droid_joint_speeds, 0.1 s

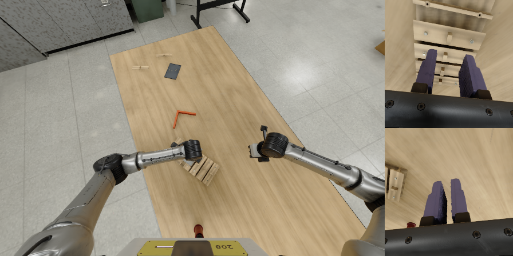R joints 34 64 -67 125 55 -80 59, 342 -301 949, 1 0 -100, 0 -100 0, 10. L joints 36 17 -79 104 38 -94 -46, 336 0 874, -1 1 -100, 81 -59 -1, 34. Torso joints 489. Base. Head 0 69. Camera 216 0 1612, 37 0 -93, 0 -100 0

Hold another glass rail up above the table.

[0.00, 0.00, 0.00, 0.00, 0.00, 0.00, 0.00, 0.89, 0.00, 0.00, 0.00, 0.00, 0.00, 0.00, 0.00, 0.64, 0.000, 0.003, 0.001, 0.00, 0.00, 0.00]
